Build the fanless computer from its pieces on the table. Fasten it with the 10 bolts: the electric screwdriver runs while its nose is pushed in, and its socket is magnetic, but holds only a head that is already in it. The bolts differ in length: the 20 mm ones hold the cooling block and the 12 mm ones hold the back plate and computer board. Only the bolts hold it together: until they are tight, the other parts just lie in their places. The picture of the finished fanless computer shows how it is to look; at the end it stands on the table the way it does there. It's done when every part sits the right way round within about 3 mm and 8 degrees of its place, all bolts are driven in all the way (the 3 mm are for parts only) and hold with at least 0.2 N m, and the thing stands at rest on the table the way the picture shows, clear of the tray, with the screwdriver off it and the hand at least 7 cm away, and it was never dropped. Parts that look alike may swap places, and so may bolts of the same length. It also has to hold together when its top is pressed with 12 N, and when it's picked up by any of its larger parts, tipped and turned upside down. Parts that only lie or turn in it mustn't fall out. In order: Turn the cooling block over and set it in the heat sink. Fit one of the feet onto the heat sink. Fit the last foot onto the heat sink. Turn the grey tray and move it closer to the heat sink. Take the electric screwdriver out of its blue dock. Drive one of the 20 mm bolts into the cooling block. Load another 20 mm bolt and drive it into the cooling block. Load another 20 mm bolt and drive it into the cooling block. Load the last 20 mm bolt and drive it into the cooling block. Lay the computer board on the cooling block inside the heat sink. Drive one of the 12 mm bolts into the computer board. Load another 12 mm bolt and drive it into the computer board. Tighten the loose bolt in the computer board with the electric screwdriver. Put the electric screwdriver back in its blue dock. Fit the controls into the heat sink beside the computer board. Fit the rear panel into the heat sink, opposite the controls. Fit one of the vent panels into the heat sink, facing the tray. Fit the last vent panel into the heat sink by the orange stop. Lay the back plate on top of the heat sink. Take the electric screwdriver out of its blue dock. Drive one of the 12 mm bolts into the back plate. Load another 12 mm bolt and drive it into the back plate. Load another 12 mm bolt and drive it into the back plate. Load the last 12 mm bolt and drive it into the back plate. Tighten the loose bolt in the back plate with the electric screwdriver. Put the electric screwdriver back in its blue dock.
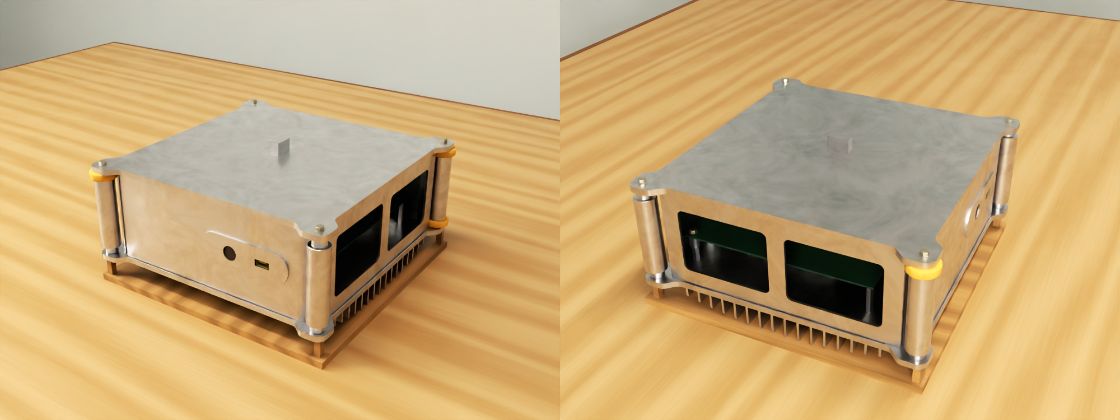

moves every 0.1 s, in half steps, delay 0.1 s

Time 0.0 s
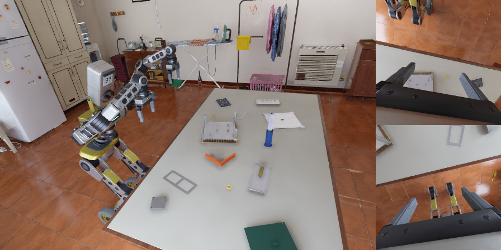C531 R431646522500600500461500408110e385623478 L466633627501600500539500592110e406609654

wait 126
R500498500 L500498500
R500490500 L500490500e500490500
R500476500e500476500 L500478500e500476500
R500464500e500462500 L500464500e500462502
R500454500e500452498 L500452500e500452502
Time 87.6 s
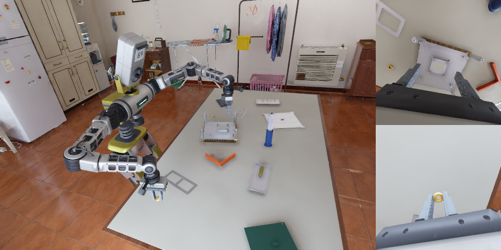C531 R448704423500600500401500517023e378630418 L555678577501600499490499401084e498613622

R546500520500488500500 L490500561500488500500
R542498518498490500500 L489500553500490500500
R529498513500494500500 L491500535500494500500
R515500507 L496500516
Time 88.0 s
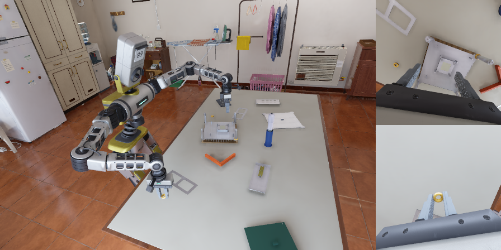C531 R456704426500600500401500511023e385631418 L553678587501600499496499400084e496613629

hold
L498500502
R502500500
L500500502
hold
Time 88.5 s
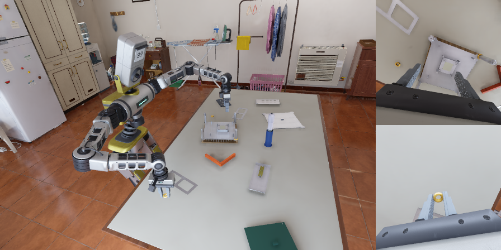C531 R457704427500600500401500510023e387631417 L553678588501600499496499400084e495613631

hold
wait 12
R500496500 L498500498498502502497
R500482504 L487498485493506509507
R503462510 L473494470484512518504
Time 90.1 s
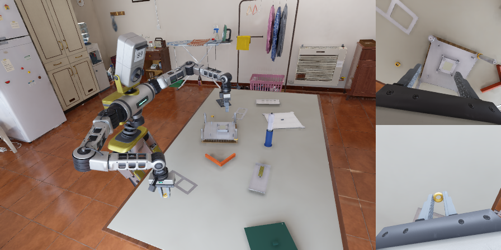C531 R457703427500600500401500510023e387631417 L552678588500600498495498400081e495613631

R508436517 L457488452471520529500
R511418527 L442484437459528536490
R513410533502502498500 L435482428451530539494
R516410541506502495500 L431480424447530539495
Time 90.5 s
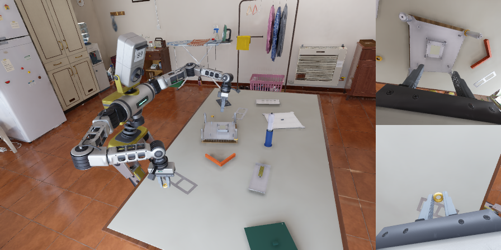C531 R459688431501600500401501510023e387628417 L542675576476594476482472406069e496616630

R521418552511506491500 L429476424445530537500
R526428568517510486500 L431474424443526535489
R536446581524514480500e508484501 L433474424439524534500
R543464592528518475500 L435474426437522532494
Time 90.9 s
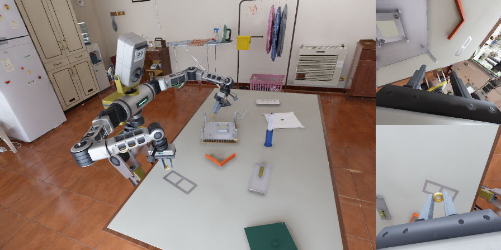C531 R463673442507599507401506515023e389625418 L529670562449572453477436427059e498623628

R545478598533520471500 L437474428437518530500e507542485
R545488600537520468500e498510500 L439472429437514530495
R546494602539520468500 L442472435438510528500e503548488
R546496602541520470500 L449476447446506523500
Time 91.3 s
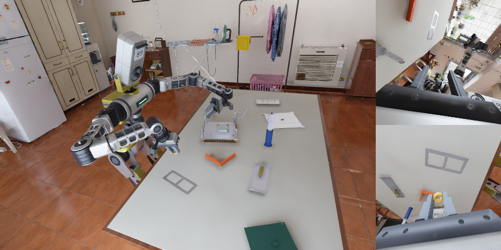C531 R473667465532590530409522534023e390623418 L514664545428526436490404473048e499633625

R545490600544520472500 L464476461459502516500
R545492598544518472500 L476488476473500511500
R543494598546516474500 L489494489487500507500
R539494597546514474500e535524505 L498498496496500502503
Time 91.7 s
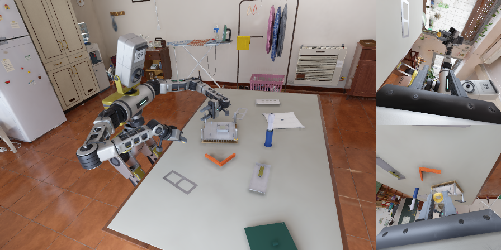C531 R483665486554568549420525554023e393628418 L507659537425500433500400500048e499640624

R537492595546512476500
R537492593544510478500 L500502500500500500495
R537492591544508478500
R534490589546506478500
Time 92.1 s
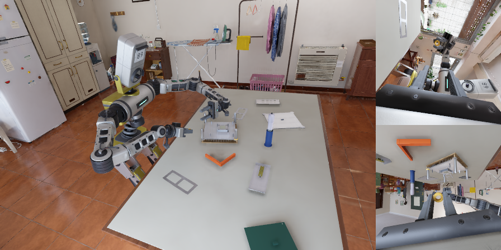C531 R491664507568540562428517568023e403636419 L507659537425499433501400501046e499641623

R532488587544506480500
R532488583542506480500
R526490566537504483500e506636590
R518494545525504490500
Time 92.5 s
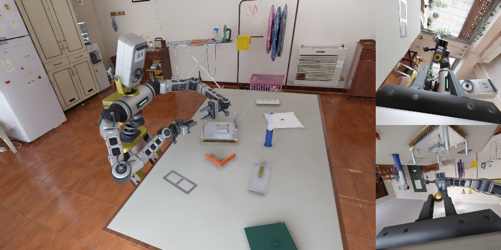C531 R497661525573509567432504573023e412665431 L507659537425499433501400501046e499641623

R510498523514502495500e494556549 L491500495
R505500510 L480500484
R502500502502500498500 L472500475
R500500500 L467500469
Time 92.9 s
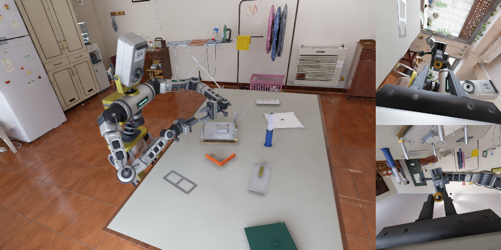C531 R499660530574500567433500574023e411679442 L504659535425499433501400501046e499641623

L469502471
L476502476
L485500485
L493500493500500500464
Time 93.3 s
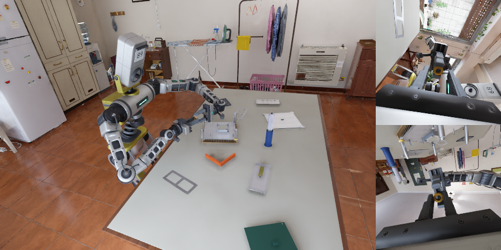C531 R499660530574500567433500574023e411679442 L498660529425499434501400501046e499642623

hold
L500500500
hold
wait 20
R500500500500500500514
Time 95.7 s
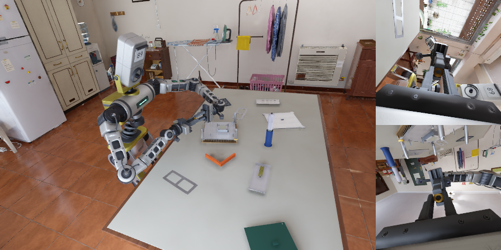C531 R499660530574499567433500574023e411679442 L498660528425499434500400501023e499642623

hold
R500500500
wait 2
R498500498
R495500494
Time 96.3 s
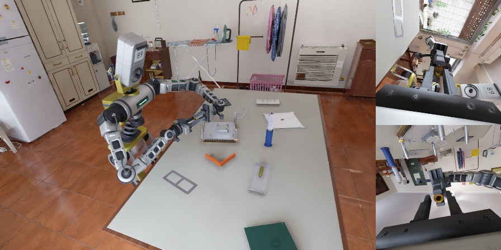C531 R499660530574500567433500574037e411679442 L498660529425499434501400501023e499642623

R489500489
R482500484e475502494 L500500500502500500500
R476498478 L514506503510500495500
R469498473e459498486 L533514507521498486500
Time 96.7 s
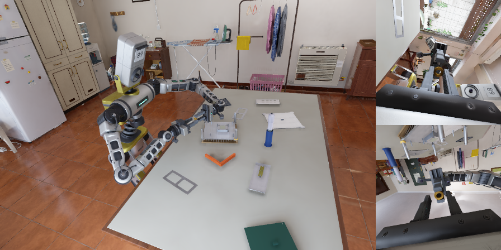C531 R497660527574500567433500574037e408679441 L498660529425500434500400500023e499641623

R465496467 L555526509538496474500
R461496466498500500500e451480470 L578536513553492467500
R458490454488496505500 L594540515561488462500
R452482440477492510500 L600542519562486458500
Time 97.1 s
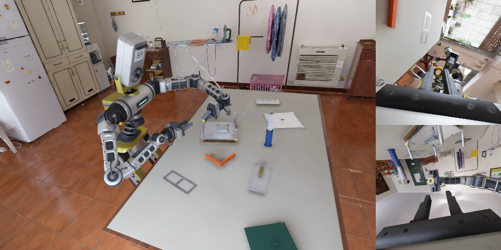C531 R490659521574500567433501574037e398677436 L509665531430529435485405474023e502634620

R458474440467488511500e472350418 L590536520555486461500
R473472448465488513500e483366445 L576530517545486468500
R482472454465486515500 L570528514537488470500
R479472452461482516500e488432483 L572528513539486468500
